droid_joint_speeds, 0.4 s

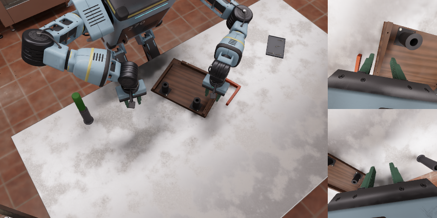R joints -18 130 44 120 -71 70 -111, 440 -275 943, -1 0 -100, -25 -97 0, 40. L joints 106 21 -84 83 -103 90 -3, 555 86 823, 0 0 -100, -90 -43 -1, 46. Torso joints 379. Base. Camera 995 -508 1961, -39 28 -88, 57 82 1

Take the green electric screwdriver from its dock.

[0.00, 0.00, 0.00, 0.00, 0.00, 0.00, 0.00, 0.64, 0.09, 0.01, 0.06, 0.04, 0.07, 0.10, 0.02, 0.58, 0.000, 0.000, 0.000, 0.000]
